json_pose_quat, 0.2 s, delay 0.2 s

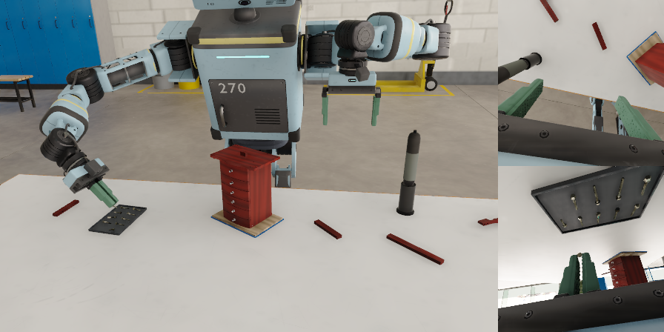R 574 -288 80, 14 70 -70, -99 14 -6, 6. L 419 331 274, 0 0 -100, 1 -100 0, 110. Base. Camera 1452 287 575, -90 -20 -38, -20 98 -4
{"right": {"position": [0.574, -0.288, 0.080], "rotation": [0.307, -0.615, 0.689, 0.232], "gripper": 0.006}, "left": {"position": [0.419, 0.331, 0.274], "rotation": [0.001, -1.000, -0.005, 0.001], "gripper": 0.110}, "base": [0.000, 0.000, 0.000]}

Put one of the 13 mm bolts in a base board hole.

{"right": {"position": [0.541, -0.218, 0.131], "rotation": [0.192, -0.611, 0.748, 0.174], "gripper": 0.000}, "left": {"position": [0.419, 0.332, 0.273], "rotation": [0.001, -1.000, -0.005, 0.000]}}
